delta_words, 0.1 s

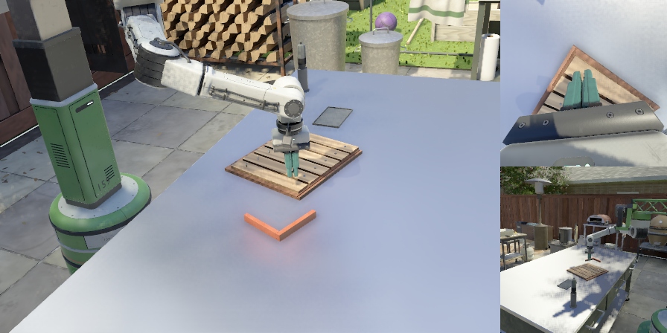R 38 729 1223, -2 100 -2, -100 -2 -5, 6. Base. Camera 1559, -5 50 87, 99 10 0

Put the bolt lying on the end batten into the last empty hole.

R right 1 down 3 tipaway 12 close 2 B500500500
